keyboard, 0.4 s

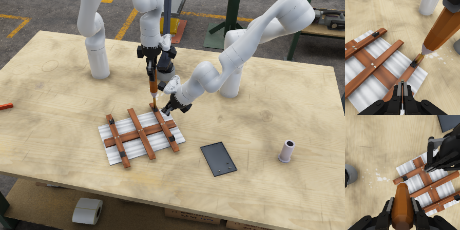R -78 791 1019, 1 100 -1, -9 -1 -100, 30. L -23 898 922, -46 81 35, 48 -10 87, 2. Camera 1014, 0 71 70, 100 0 0

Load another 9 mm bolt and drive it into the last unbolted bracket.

R> f1 x30 L> a17 f47 w17 e5 j6 x2
